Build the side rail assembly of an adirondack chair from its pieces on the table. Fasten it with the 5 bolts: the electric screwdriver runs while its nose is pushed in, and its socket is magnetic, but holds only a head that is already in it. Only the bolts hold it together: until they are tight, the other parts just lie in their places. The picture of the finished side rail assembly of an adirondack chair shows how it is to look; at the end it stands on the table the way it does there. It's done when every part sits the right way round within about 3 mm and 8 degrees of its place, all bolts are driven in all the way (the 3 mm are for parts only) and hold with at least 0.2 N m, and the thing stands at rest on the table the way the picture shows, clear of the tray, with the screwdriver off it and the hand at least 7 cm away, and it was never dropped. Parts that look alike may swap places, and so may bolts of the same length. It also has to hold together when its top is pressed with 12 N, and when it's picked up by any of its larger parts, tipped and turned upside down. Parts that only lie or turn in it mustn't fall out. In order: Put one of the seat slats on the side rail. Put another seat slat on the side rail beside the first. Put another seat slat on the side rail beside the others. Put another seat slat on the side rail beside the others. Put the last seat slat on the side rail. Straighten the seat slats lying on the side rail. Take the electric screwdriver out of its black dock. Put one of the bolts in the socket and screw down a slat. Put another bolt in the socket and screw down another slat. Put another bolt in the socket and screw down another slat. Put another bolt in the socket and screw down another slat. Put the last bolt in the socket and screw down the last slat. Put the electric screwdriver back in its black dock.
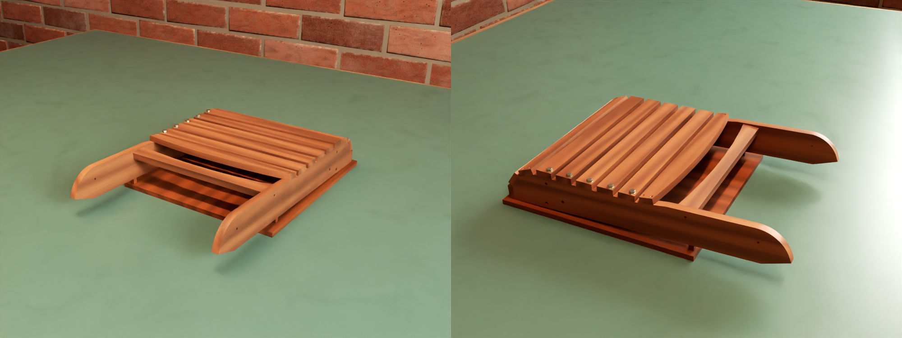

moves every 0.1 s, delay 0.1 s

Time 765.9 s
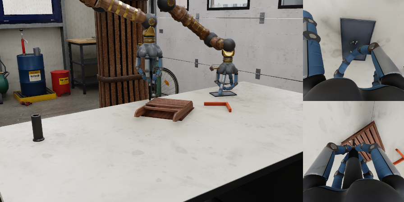C515 R497577659499600500598501478023t500478678i522499678m500521678r480500679e404464641 L619616741499600500413499550000t500507662i636500666m500494662r362500664e614545845

R499501501t499531479 L499489501499501501500
R499503501t499531479 L497480500497502503500e505493503
R499503501t499531479 L491472493495504506500
R499504500t499531479i457501467 L484468486494505509500
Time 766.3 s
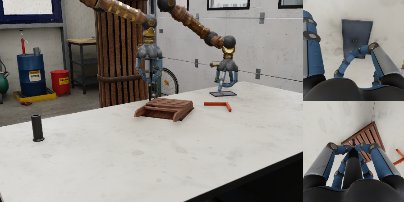C515 R497578659499600500598501478023t500478678i522499678m500520678r480500679e404464641 L618610740496600497415498552000t500507662i636500666m500494662r362500664e615544846

R498507500t499531479 L477471480492506511500
R498507500t499531479 L472478475490507512500
R498506500m500458467r543500466 L469484473489508513500i505500496m500505496e496511488
R498507500 L469488472489508513500t500496497i504500496m500506495r501500501
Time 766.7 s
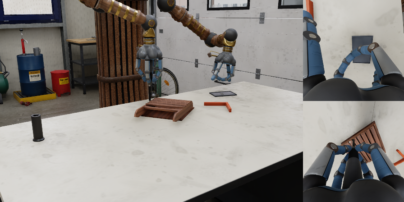C515 R497579659499600500598501479023t500478678i522499678m500521678r480500679e404465641 L609599732481597487420492560000t500507662i636500666m500494662r362500664e615545844

R498508500 L468490471488507514500m500507495r502500501
R498509500e503504499 L468491470486507514500t500495496i503500498m500508494r502500502
R498510500 L468492470486507513500i503500497r502500502
L469493470486507512500m500507494
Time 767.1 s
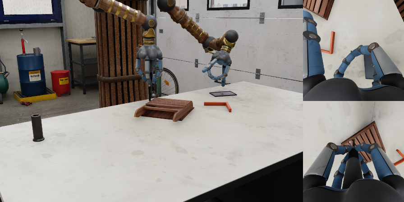C515 R497579659499600500598501479022t500478678i522499678m501520678r480500679e404465641 L592594718457586473431488572000t500506662i636500666m500494662r363500665e610552839

R498511500 L467492469485507512500t500497498m500504497r501500500e485521485
R497513500t500522486i468501479m500468479r533500478 L466491469485506512500i505500496r498500498
R497514500t500507497i490500495m500490495r510500495 L467489471486505511500m500505496r498500498
R498515500t500501500i499500500m500499500r501500500 L468488472487504510500t500496497m500506495r499500499
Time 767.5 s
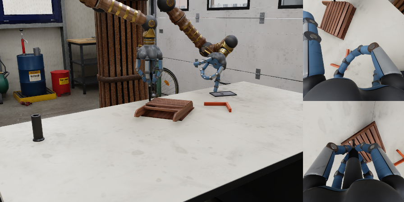C515 R497579659499600500598501479023t500478678i522499678m501521678r480500679e404465641 L577589704439569462441492580000t500506662i635500667m500494662r364500665e603561832

R497516500t500501500 L468490473488503508500m500507495
R497517500 L470492475489502507500t500495496m500508494r501500501e484514486
L476496481492502505500t500497498m500505497
R497518501t500503499 L485498487495501503500i504500497m500504497r499500500
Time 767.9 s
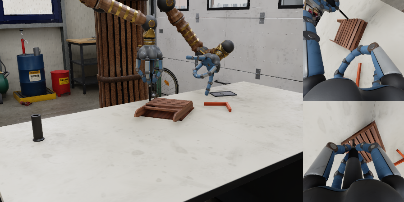C515 R497579659499600500598501479026t500476680i524499679m501522679r478499680e405465641 L563585693429554455446499584000t500506662i637500665m500494662r364500665e596569825

Rt500504498i496501499m500497499 L492499493498500502500r499500499
R497519500r504501499 Lt500496497m500505496
Rt500505498i495501498m500496499r504501498 Lm500506495
Rt500509496i488501494m499490495r512501494 Lt500495496m500507494r501500500
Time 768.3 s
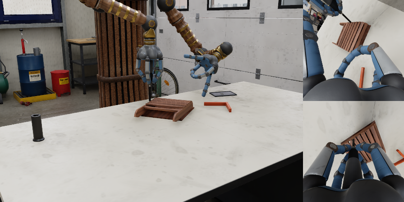C515 R497579659499600500598501479026t500476679i524499680m501522679r478499680e405466640 L560585691427551454447500585000t500506663i640500663m500494663r363500665e593571823

Rt500520489i472501483m499474484r528501483 Lr501500501
Rt500530481i458501470m499460470r542501469 Lt500497498m500504497
Rt500532478i455501466m499457466r544500465 Lr499500500
Li501500499r499500499
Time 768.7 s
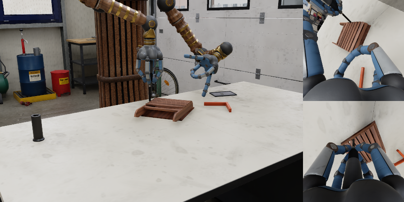C515 R497580659499600500598501479023t500477679i523499679m501520678r480500679e405466640 L560585691427551454447500584000t500506663i640500663m500494663r364500665e593571823

Rm499458467 Lt500496497m500505496
Lm500506495
Li501500499m500507495r500500501
Lt500497497m500505496
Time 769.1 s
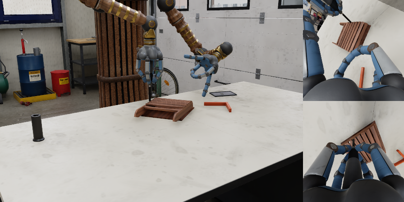C515 R497580659499600500598501479023t500478679i522499679m501520678r480500679e405466640 L560585691427551454446500584000t500506663i639500664m500494663r363500664e593571823

Lr500501500
Li503500497r498500498
Li504500497
Lt500496497m500506496r500500499
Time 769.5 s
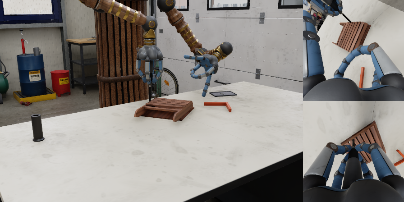C515 R497580659499600500598501479023t500478679i522499679m501520678r480500679e405466640 L560585691427551454446500584000t500506663i637500665m500494663r362500664e593571823

Li504500497m500506495r502500501
Lm500505496r502500502
Lt500497498r500500501
Li501500499
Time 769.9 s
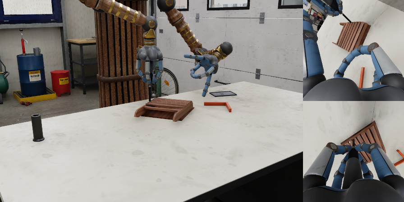C515 R497580659499600500598501479023t500478679i522499679m501520678r480500679e405466640 L560585691427551454446500584000t500506663i641500662m500494663r362500664e593571823

Lr500500499
Lr498500498
Li499500500r498500499
Li499500501r499500499
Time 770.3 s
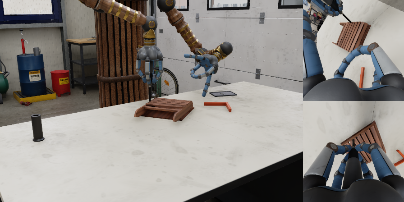C515 R497580659499600500598501479023t500478679i522499679m501520678r480500679e405466640 L560585691427551454446500584000t500506663i641500662m500494663r362500664e593571823

Li498500502
hold
Li501500499
hold
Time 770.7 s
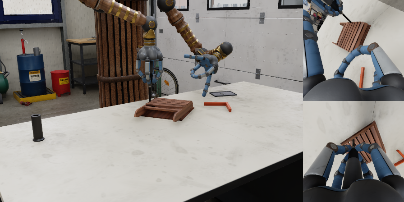C515 R497580659499600500598501479023t500478679i522499679m501520678r480500679e405466640 L560585691427551454446500584000t500506663i639500663m500494663r362500664e593571823

hold
hold
hold
Rm499458467
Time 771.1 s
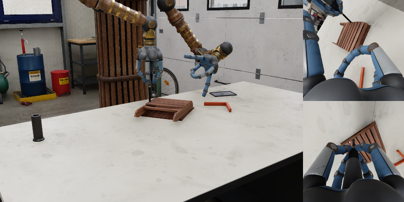C515 R497580659499600500598501479023t500478679i522499679m501520678r480500679e405466640 L560585691427551454447500584000t500506663i639500664m500494663r362500664e593571823

hold
hold
hold
hold
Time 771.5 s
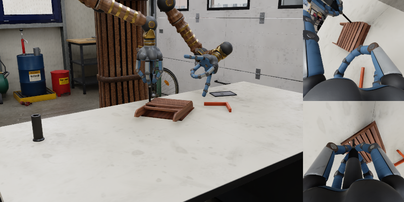C515 R497580659499600500598501479023t500478679i522499679m501520678r480500679e405466640 L560585691427551454447500584000t500506663i639500664m500494663r362500664e593571823

hold
hold
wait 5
R497514500
R497510500
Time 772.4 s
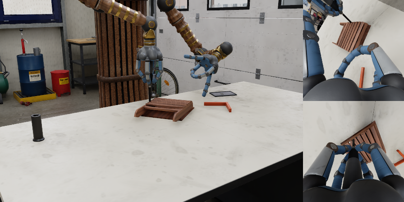C515 R497580659499600500598501479023t500478679i522499679m501520678r480500679e405466640 L560585691427551454446500584000t500506663i639500664m500494663r362500664e593571823

R498505500
R498500500
R498497500
R498497500
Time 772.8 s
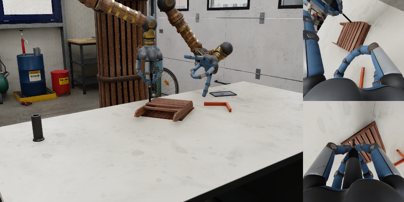C515 R497579659499600500598501479023t500478679i523499679m501520678r480500679e404466641 L560585690427551454446500584000t500506663i639500664m500494663r362500664e593571823

R497500500500501499500
R493500497502501495500
R488501494505500492500e464508507
R484502491508500488500
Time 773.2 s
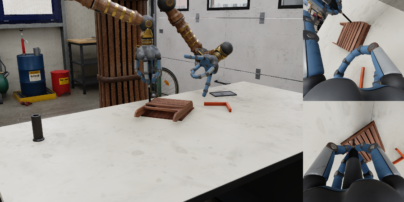C515 R495579658504600503597497478023t500478679i522499679m501520678r480500679e399467642 L560585690427551454446500584000t500506663i639500664m500494663r362500664e593571823

R481504489510500486500
R480506490510500485500
R482507491509500485500e450530523
R484507492508500487500 L500500501
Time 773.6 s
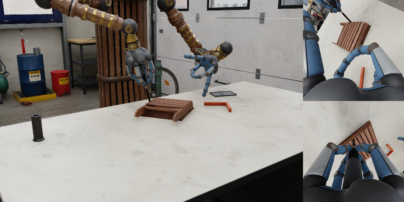C515 R488580654526595517595478477023t500478678i522500679m500520678r480500679e375476650 L560585690427551454446500584000t500506663i639500664m500494663r362500664e593571823

R488506494507500490500
R493501497505500494500
R497495500
R501487502r544500465
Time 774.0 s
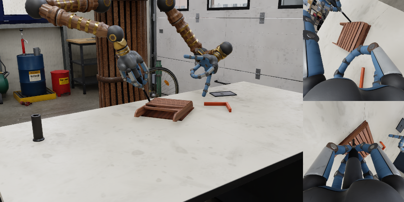C515 R484582652539588525591467474023t500478679i522499679m500520678r480500679e361487659 L559585690427551454446500584000t500506663i639500664m500494663r362500664e593571823

R507480504500500500500
R519474509502500497500e510493493
R529472513503500495500 Le500500499
R535471515504500495500
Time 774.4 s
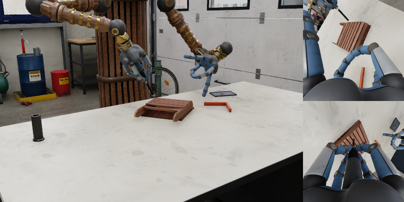C515 R490573654542587527590465473023t500478679i522499679m500520678r480500679e362484658 L560585690427551454446500584000t500506663i639500664m500494663r362500664e593571823

R538472517505500494500
R539474520505500493500
R538473520504500492500e520509490
R539474520505500492500
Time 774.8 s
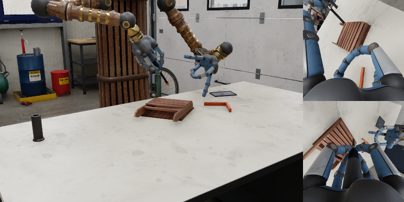C515 R508561661550581532586459471023t500478679i522499679m500520678r480500679e370485653 L560585690427551454447500584000t500506663i639500664m500494663r362500664e593571823

R540477519505500493500e526509488
R540481520504500494500
R537485520503500495500e528506489
R527494515
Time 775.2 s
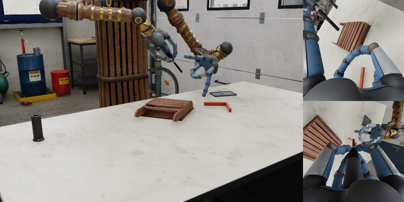C515 R526551669557573538582453468023t500478679i522499679m500520678r480500679e381488648 L560585690427551454447500584000t500506663i639500664m500494663r362500664e593571823

R516501509500501498500
R506502504t500531479
R500499501500500499500
hold
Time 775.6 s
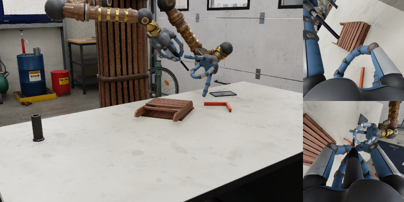C515 R533551672559572538581451467023t500478679i522499679m500520678r480500679e387489645 L560585690427551454447500584000t500506663i639500664m500494663r362500664e593570823

hold
hold
hold
hold
hold
hold
hold
hold
hold
hold
hold
hold
hold
Rm500458466
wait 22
Ri456500466
hold
hold
hold
hold
hold
hold
R501500502501501501500
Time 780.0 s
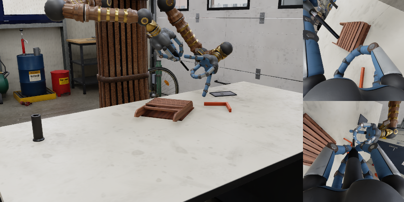C515 R533551672559571538581451467023t500478679i522499679m500520678r480500679e387490645 L560585690427551454446500584000t500506663i639500664m500494663r362500664e593570823

R502501503502503502500 L499499501501499500500
R505504504504506503500 L499500501502499499500
R507507506507509505500e512496496 L499499501502499499500
R507507506508510506500 L500499501502499500500
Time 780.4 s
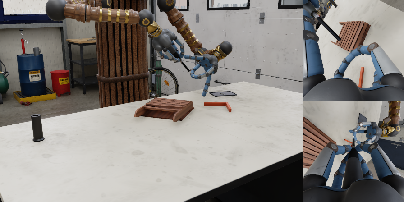C515 R534553673559571538580456459023t500478679i522499679m500520678r480500679e389490645 L560585690428552454446499584000t500506663i639500664m500494663r362500664e593570823

R505504505505507504500 L500499500502499500500
R502501504502503502500
R500499502 L499499501501500499500
hold
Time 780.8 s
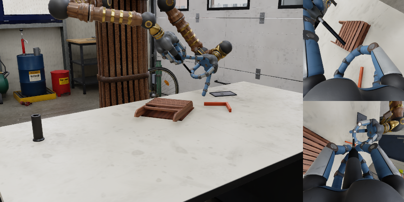C515 R537555675558572538578463450023t500478679i522499679m500520678r480500679e392488643 L560585690429553455445497583000t500506663i639500664m500494663r362500664e594569823

L500499501500500500500
hold
hold
hold
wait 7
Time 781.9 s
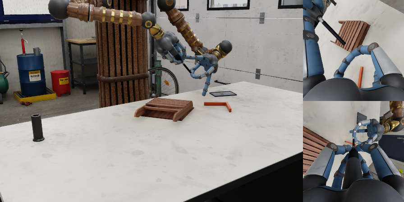C515 R537555675558572538578463450023t500478679i522499679m501520678r480500679e392488643 L560585690429554455445496583000t500506663i639500663m500494663r362500664e594569823

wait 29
Rt499531479
Rt499531479
Rt499531479
Rt499531479
Rt499531479
Rt499531479
Rt499531479
Rt499531479
Rt499531479
Rt499531479
Rt499531479m501458466
Rt499531479
Rt499531479
Rt499531479
Rt499531479
Rt499531479
Rt499531479
Rt499531479
Rt499531479
Rt499531479
Rt499531479
Rt499531479
Rt499531479
R501501502t499531479
R503505503t499531479
R505507504t499531479
R505506505t499531479
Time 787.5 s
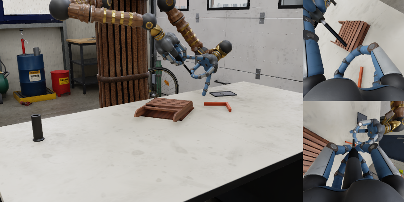C515 R538557675558572538578463450023t500478679i522499679m501520678r480500679e393489643 L560585690429554455445496583000t500506663i639500663m500494663r362500664e594569823

R504504505t499531479
R503503503t499531479e506501498
R502502502t499531479
R501501502t499531479 L499498501
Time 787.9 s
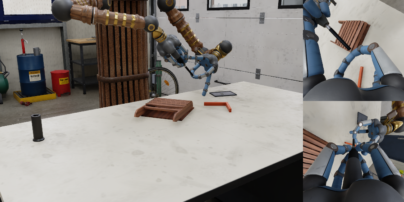C515 R540560677558572538578463450023t500478679i522499679m501520678r480500679e396490642 L560585690429554455445496583000t500506663i639500663m500494663r362500664e595570823

R500500502t499531479
R500500502t499531479
R501499502t499531479
R501499502t499531479
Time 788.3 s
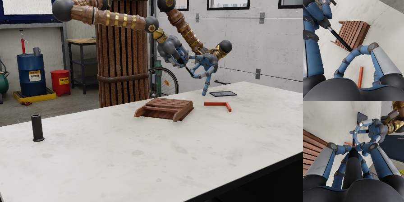C515 R541560677558572538578463450023t500478679i522499679m501520678r480500679e397491642 L560584690429554455445496583000t500506663i639500663m500494663r362500664e595570822

R501500502t499531479
R501500502t499531479
R501500502t499531479
R500500502t499531479
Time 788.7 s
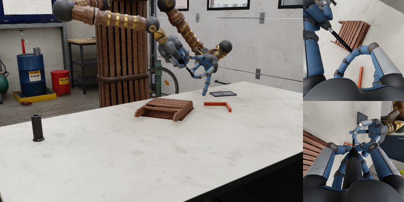C515 R541561678558572538578463450023t500478679i522499679m501520678r480500679e398491642 L560585690429554455445496583000t500506663i639500663m500494663r362500664e595570822

R500500502t499531479
Rt499531479m500457466 L499499501
Rt499531479
Rt499531479
Rt499531479
Rt499531479
Rt499531479
Rt499531479
Rt499531479
Rt499531479
Rt499531479
Rt499531479
Rt499531479
Rt499531479
Rt499531479
Rt499531479
Rt499531479
Rt499531479
Rt499531479
Rt499531479
Rt499531479
Rt499531479
Rt499531479
Rt499531479
Rt499531479
Rt499531479
Rt499531479
Rt499531479
Rt499531479
Rt499531479
Rt499531479
Rt499531479
Rt499531479
Rt499531479
Rt499531479
Rt499531479
Rt499531479
Rt499531479
Rt499531479
Rt499531479
Rt499531479r544499464
Rt499531479
Rt499531479
Rt499531479
Rt499531479
Rt499531479
Rt499531479
Rt499531479
Rt499531479
Rt499531479
R500500501t499531479 L499499500t500498499i501500499m500503498
Rt499531479 Lt500499500m500501500
R501500501t499531479 Lt500501500i501500500m500499500
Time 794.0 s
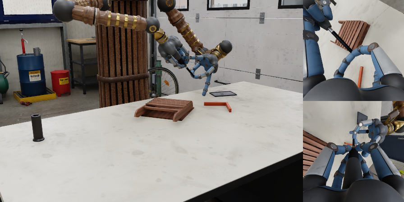C515 R542561678559572538578463450023t500478679i522499679m501520678r480500679e398491642 L560585690429554455445496583000t500506663i639500664m500494663r362500664e595570823

Rt499531479 Lt500502500m500498500
R500500502t499531479 Lt500503500m500497500
Rt499531479 Lt500504500i501500500m500497500
Rt499531479 Lt500507500i503500498m500494500r498500498
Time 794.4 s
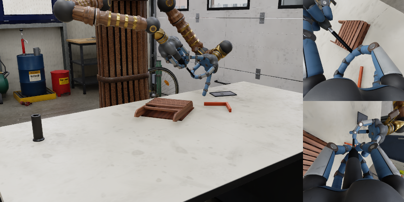C515 R542561678558572538578463450023t500478679i522499679m501520678r480500679e398491642 L560585690429554455445496583000t500508663i639500664m500492663r362500664e595570822

Rt499531479 Lt500507501i504500497r495500496
Rt499531479 Lt500506501i504500496m500497500r494500496
Rt499531479 Li504500496r495500496
Rt499531479 Lt500499500i504500496
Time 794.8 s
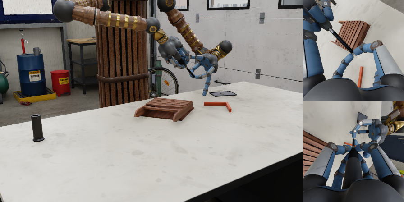C515 R542562678558572538578463450023t500478679i522499679m501520678r480500679e398492642 L560585690429554455445496583009t500515663i642500661m500487663r357500660e595570822

Rt499531479 Li503500497r499500499
Rt499531479
Rt499531479 Lr499500499
R498497500t499531479 L500500501i503500497
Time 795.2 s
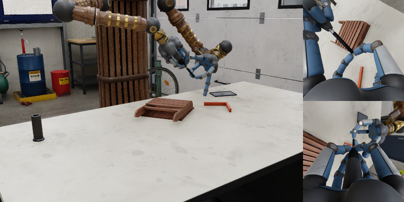C515 R542562678558572538578463450023t500478679i522499679m501520678r480500679e398491642 L560585690429554455445496583008t500514663i640500663m500487663r354500658e595570822

R496495499t499531479 L500502502i506500494
R494492497t499531479e495496501 L502504503i507500494
R491488496t499531479 L505506505
R489487495t499531479 L507505507500501499500i504500497
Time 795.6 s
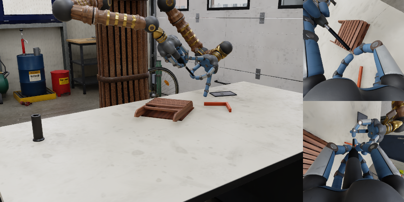C515 R540559677559572538578463450023t500478679i522499679m501520678r480500679e397490642 L561586691429554455445497583008t500514663i642500661m500487663r354500657e594570823

R488490495t499531479 L507497508499502497500i503500497
R485494494498500502500t499531479e491490501 L512491511498503493500
R476500493493498507500t499531479 L521491519497506488500e521485509
R469505491488496512500t499531479 L528493527497510484500
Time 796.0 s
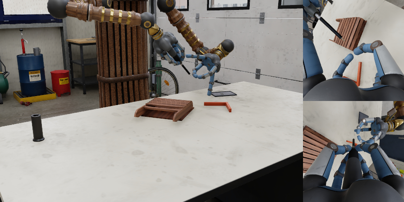C515 R535556674558573537578463450023t500478679i522499679m501520678r480500679e391487643 L565586694431557456447501585008t500514663i645500658m500487663r354500657e596569825

R467507491485495516500t499531479 L532495532496513481500
R468511492485494518500t499531479 L532498533496515479500
R471509492484494518500t499531479 L533496533497516478500e526470515
R470511493484494519500t499531479 L533496532498518478500
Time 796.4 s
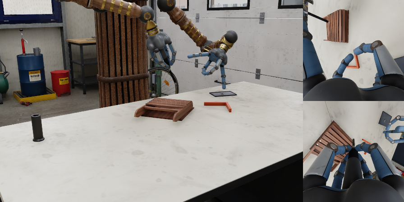C515 R519561669534591522590475464023t500478679i522499679m501520678r480500679e394468643 L581584708444574464470522593008t500514663i646500657m500487663r354500657e606559833

R467513492485494519500t499531479e535463500 L533497532499520477500
R467515492487494518500t499531479 L532499532500522478500
R472516494489495515500t499531479 L531503530502523479500
R479516497492497511500t499531479 L530509528503522479500e520470508
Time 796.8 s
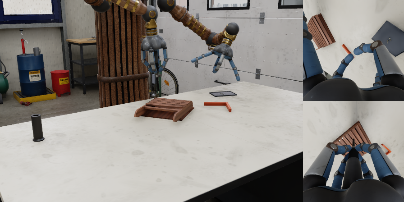C515 R504568666507600505597494476023t500478679i522499679m501520678r480500679e406452643 L597584723462590477510529595008t500514663i646500657m500487663r354500657e616545840

R488513498496498506500t499531479e516499499 L528516527504522480500
R495508500t499531479 L524523525505522483500
R498502500t499531479 L519531520506521484500
Rt499531479 L513538514506519486500
